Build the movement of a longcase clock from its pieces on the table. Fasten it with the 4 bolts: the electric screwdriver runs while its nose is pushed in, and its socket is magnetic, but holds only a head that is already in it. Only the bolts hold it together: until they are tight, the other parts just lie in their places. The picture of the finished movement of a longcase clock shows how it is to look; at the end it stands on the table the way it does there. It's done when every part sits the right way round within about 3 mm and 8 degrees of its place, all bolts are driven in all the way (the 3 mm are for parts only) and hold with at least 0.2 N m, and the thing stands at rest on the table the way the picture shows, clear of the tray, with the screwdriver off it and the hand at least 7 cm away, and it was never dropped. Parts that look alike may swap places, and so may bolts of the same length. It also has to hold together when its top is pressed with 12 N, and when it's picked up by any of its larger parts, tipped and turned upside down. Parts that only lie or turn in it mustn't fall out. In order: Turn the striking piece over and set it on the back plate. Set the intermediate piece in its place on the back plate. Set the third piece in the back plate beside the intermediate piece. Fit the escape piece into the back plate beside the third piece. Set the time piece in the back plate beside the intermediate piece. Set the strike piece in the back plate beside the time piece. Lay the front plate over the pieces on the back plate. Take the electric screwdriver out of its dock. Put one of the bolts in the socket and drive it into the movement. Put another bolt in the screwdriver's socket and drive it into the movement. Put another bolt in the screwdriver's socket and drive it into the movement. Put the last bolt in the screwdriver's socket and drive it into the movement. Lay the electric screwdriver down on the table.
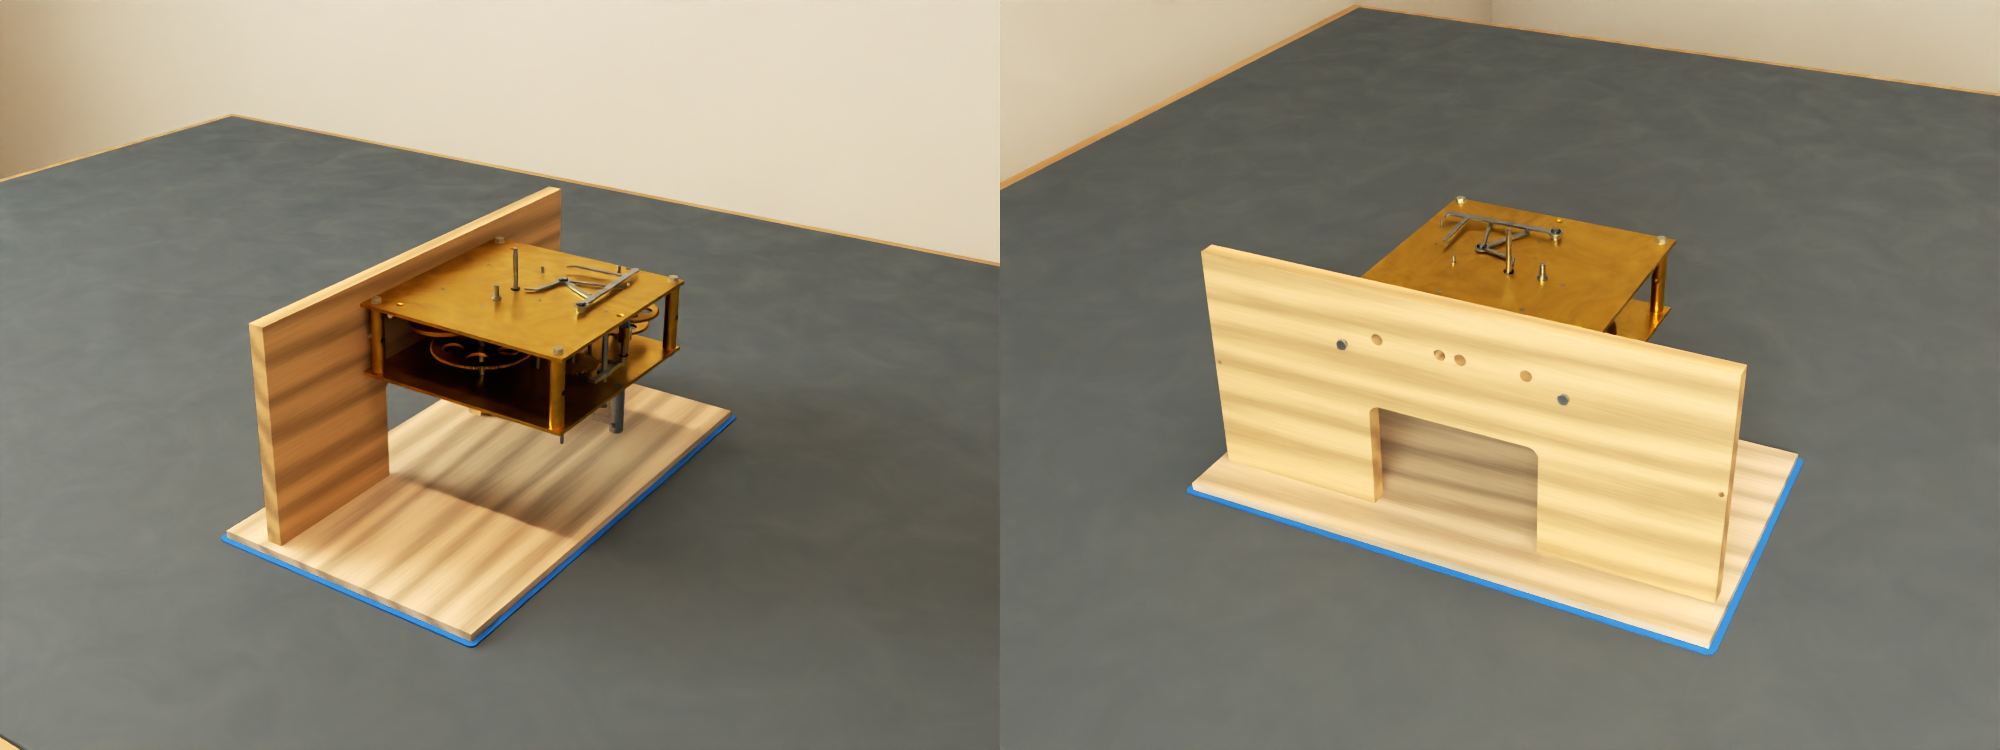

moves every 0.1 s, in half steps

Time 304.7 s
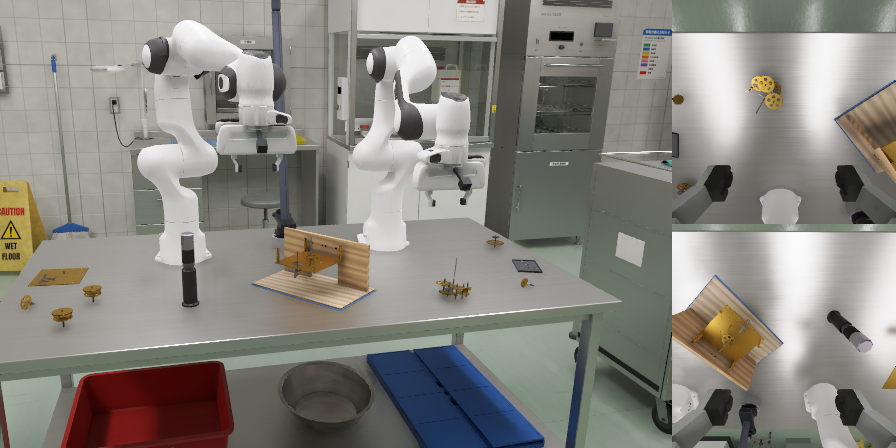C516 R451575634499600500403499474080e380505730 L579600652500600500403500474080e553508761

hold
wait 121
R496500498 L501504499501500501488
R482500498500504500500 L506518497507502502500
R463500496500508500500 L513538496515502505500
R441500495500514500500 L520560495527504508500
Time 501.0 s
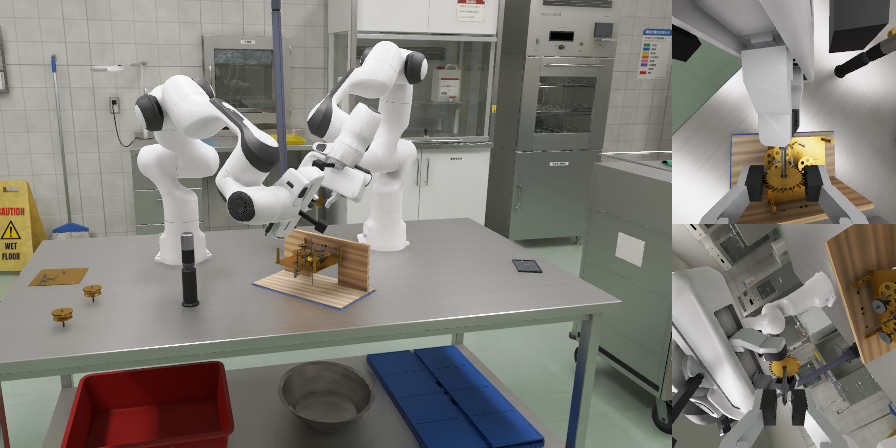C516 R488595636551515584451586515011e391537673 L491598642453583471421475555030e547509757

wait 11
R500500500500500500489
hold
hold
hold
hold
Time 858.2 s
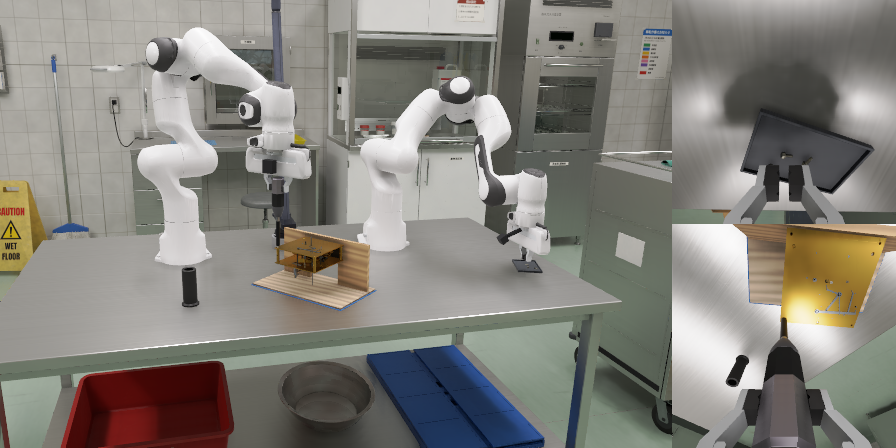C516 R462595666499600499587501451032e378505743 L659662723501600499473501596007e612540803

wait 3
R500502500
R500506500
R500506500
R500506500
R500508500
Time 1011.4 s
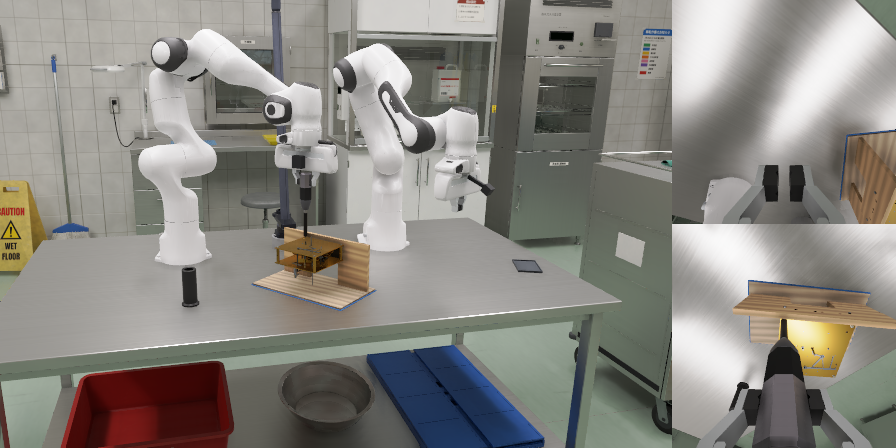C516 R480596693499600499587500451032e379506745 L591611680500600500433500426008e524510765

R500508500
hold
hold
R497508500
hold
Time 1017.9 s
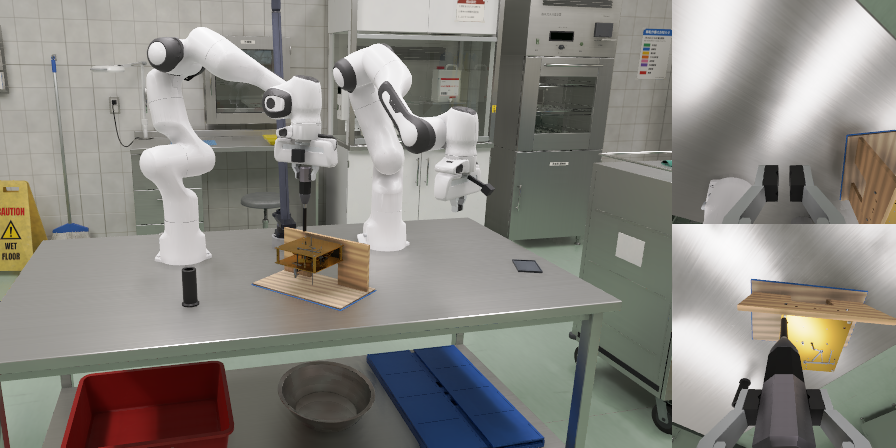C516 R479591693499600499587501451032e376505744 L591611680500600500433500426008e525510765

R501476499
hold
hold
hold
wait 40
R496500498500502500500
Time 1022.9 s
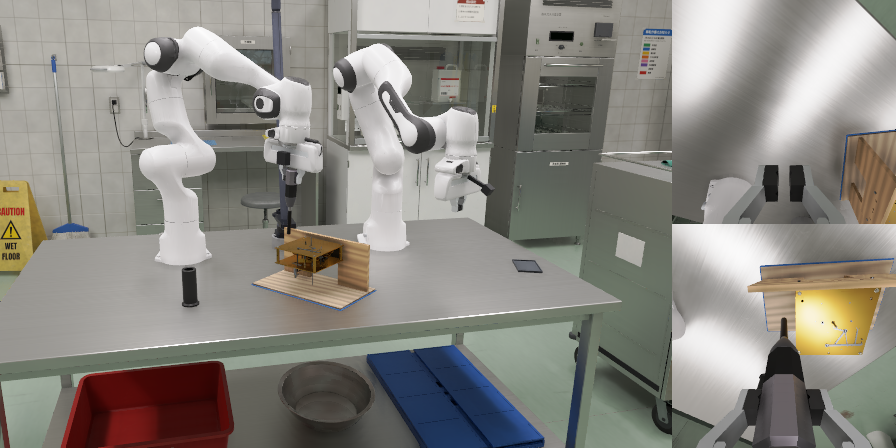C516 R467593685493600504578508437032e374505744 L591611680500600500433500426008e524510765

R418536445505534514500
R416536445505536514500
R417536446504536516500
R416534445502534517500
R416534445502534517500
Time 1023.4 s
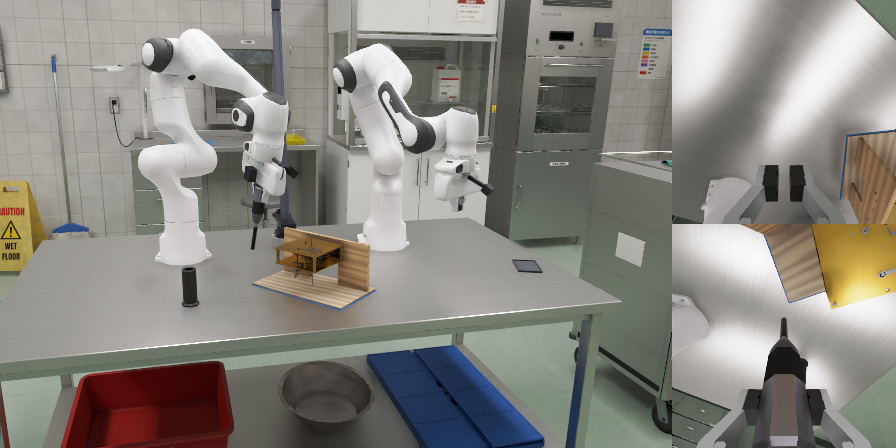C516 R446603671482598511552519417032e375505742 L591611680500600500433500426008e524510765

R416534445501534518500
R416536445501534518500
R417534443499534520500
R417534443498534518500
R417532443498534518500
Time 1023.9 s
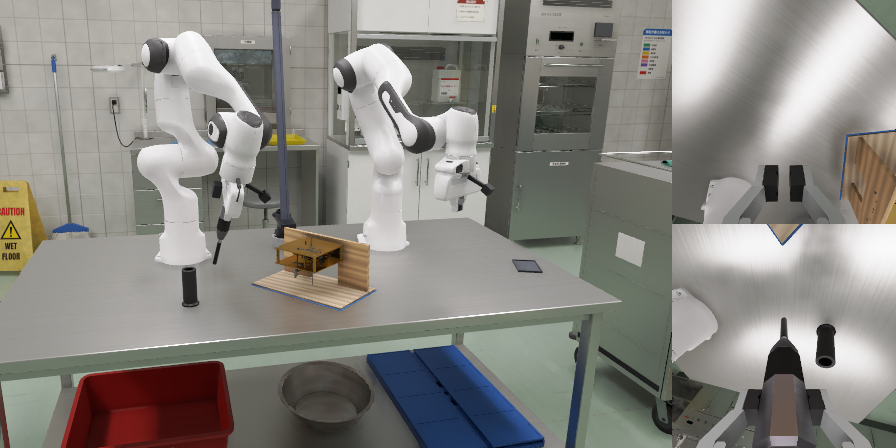C516 R424612657472594519520525405032e378505734 L591611680500600500433500426008e524510765

R417532443497534520500
R417532443498532521500
R417532443496532523500
R417530441496532523500
R417528441494532522500
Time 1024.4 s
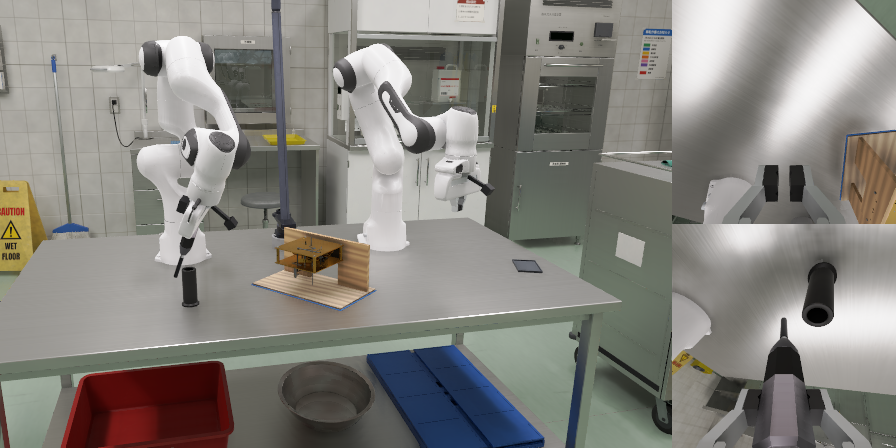C516 R402621642462588527486523404032e381507720 L591611680500600500433500426008e524510766

R416530442494532522500
R416530442494530522500
R416530442493530525500
R417528441492530527500
R417528441491528525500
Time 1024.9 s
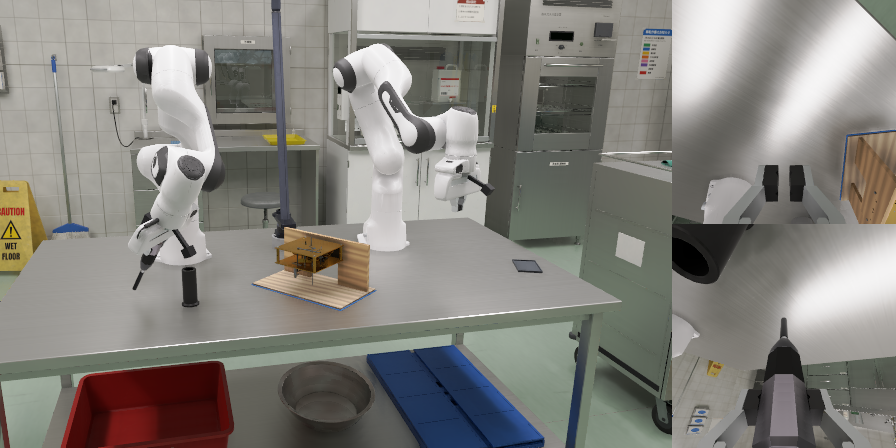C516 R380628627452581534456511411032e382512704 L591611680500600500433500426008e524510766

R421528445492526524500
R435528454492522521500
R456530467495514515500
R477528481497506508500
R495524491
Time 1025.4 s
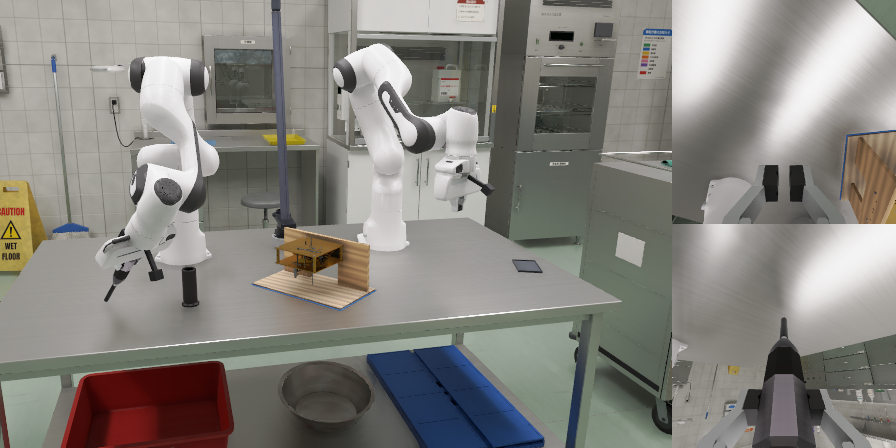C516 R367636619447576538442501418032e382519691 L591611680500600500433500426008e524510765

R503514497499500501500
R503504500
hold
hold
R500498500500500500504
R506506495
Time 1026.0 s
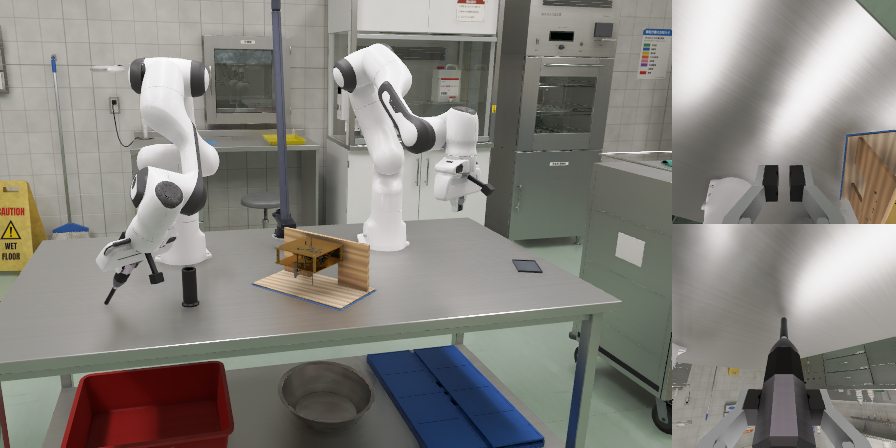C516 R368637619447576537442500418032e383519690 L591611680500600500433500426008e525510765

R513516488
R522528485
R526538481
R527544483
R526546484
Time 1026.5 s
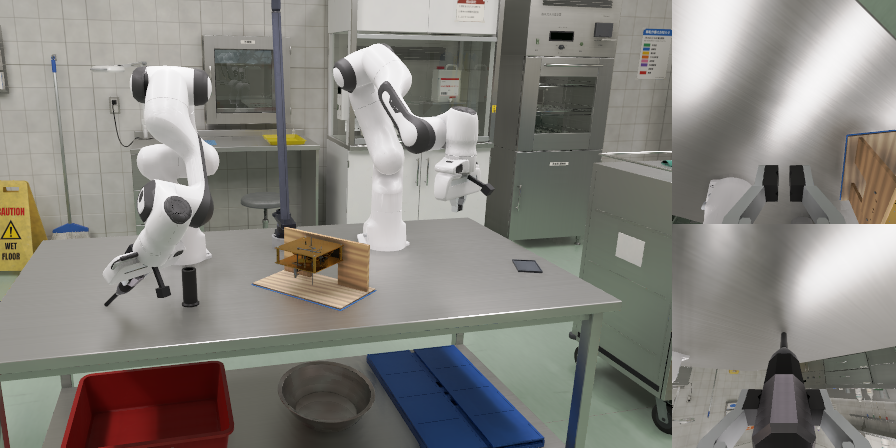C516 R373645614446575538442500418032e386525683 L591611680500600500433500426008e524510765

R525550485
R522552485
R519550488
R517552489
R514550492
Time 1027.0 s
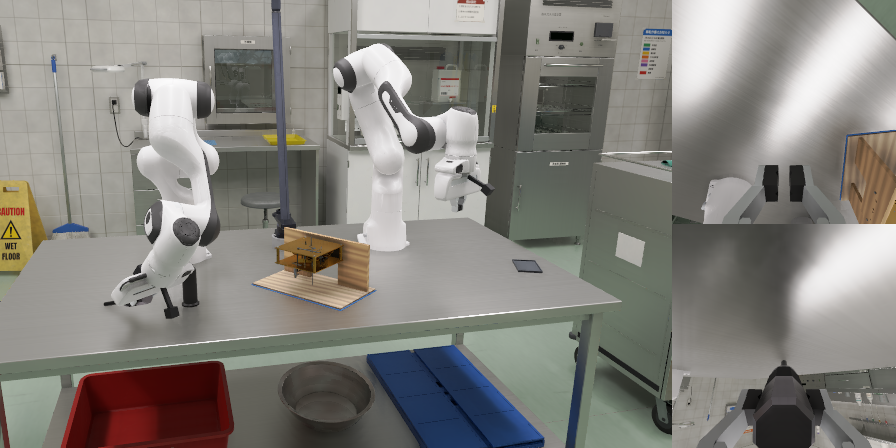C516 R378658611446575538442500418032e389533676 L591611680500600500433500426008e524510765

R512550492
R507544493
R506536495
R503524497
R504518499
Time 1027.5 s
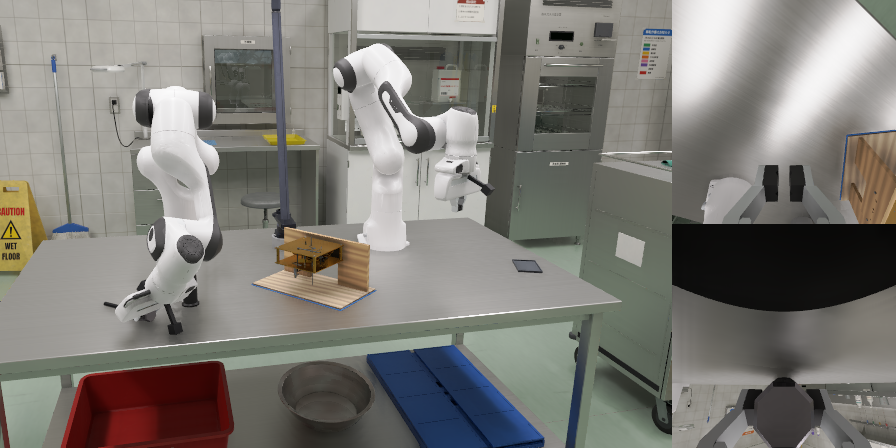C516 R380666610446575538442500418032e391540671 L591611680500600500433500426008e524510765

R501512499
hold
R500504500
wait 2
R499504501499500499514
hold
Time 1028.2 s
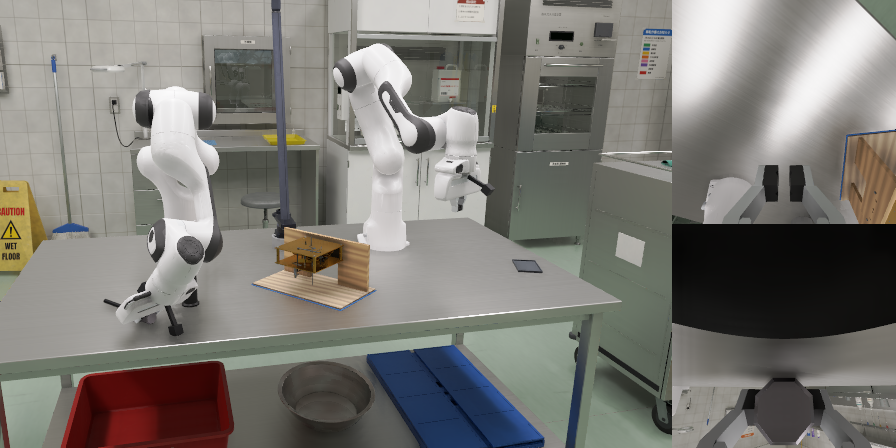C516 R380667609447576538442500418032e391540670 L591611680500600500433500426008e525510765

R499504501
hold
hold
hold
R501498499
R507490496
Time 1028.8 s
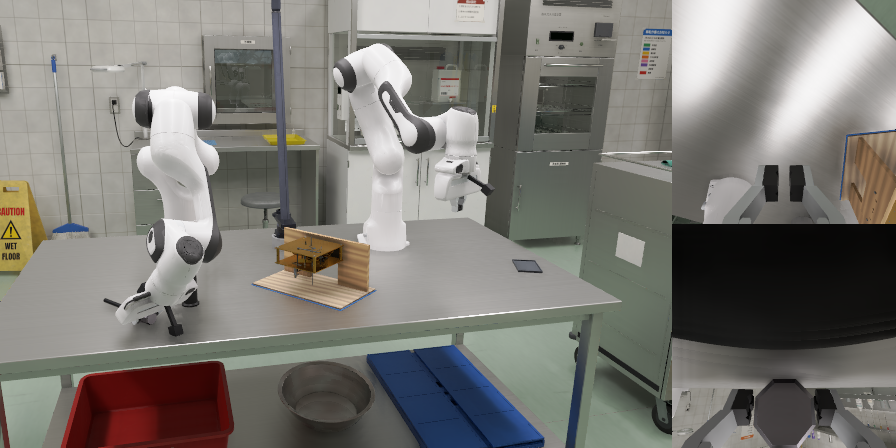C516 R380668610447576537442500418046e391540670 L591611680500600500433500426008e525510765

R515480489
R523468484
R526462481
R533454477
R538448473
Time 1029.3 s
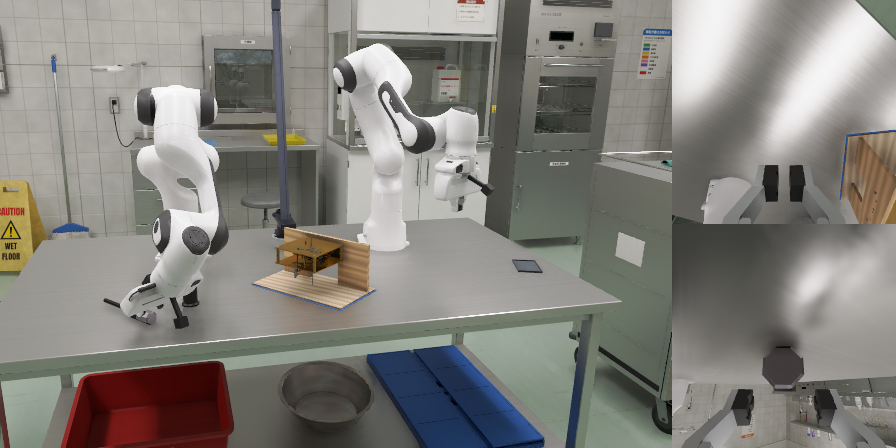C516 R386660605447576537442500418046e392538672 L591611680500600500433500426008e525510765

R533456477
R522470485
R509488495
hold
hold
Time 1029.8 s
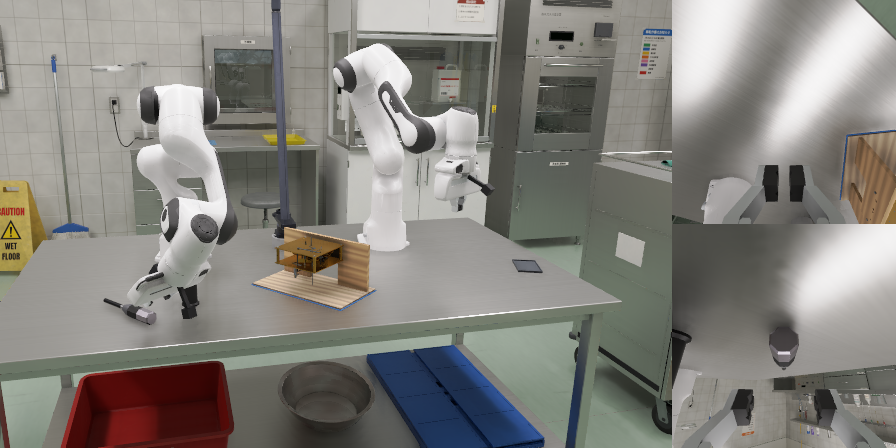C516 R391653602447576537442500418046e393538673 L591611680500600500433500426008e524510765

hold
hold
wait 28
L499500501500500500540
L500500500500500500540
L499500499500500500540
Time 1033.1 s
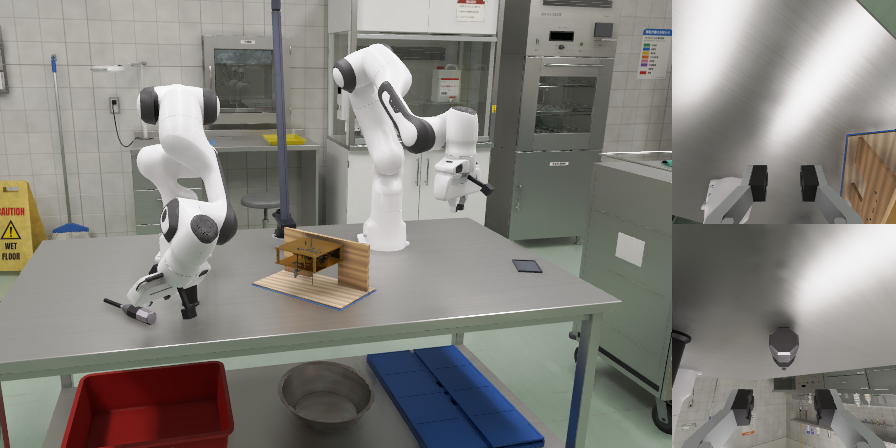C516 R391653602447576537442500418046e393538673 L591611680500600500433500426032e524510766

L500500500500500500540
L500500500500500500531
hold
hold
hold
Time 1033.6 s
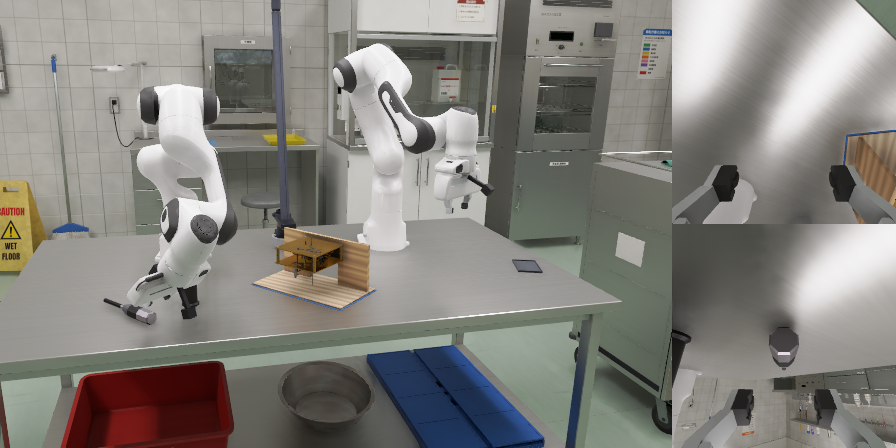C516 R391653602447576537442500418046e393538673 L591611680500600500433500426070e525510766

hold
hold
hold
hold
hold
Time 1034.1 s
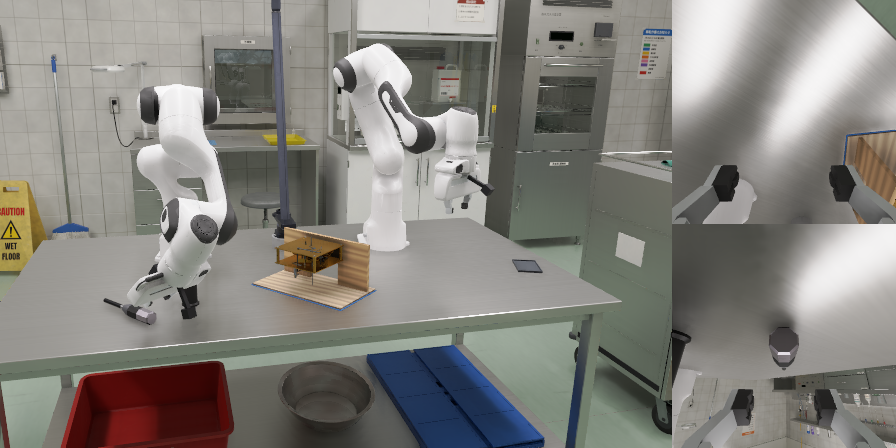C516 R391653602447576537442500418046e393538673 L591611680500600500433500426070e525510766

done
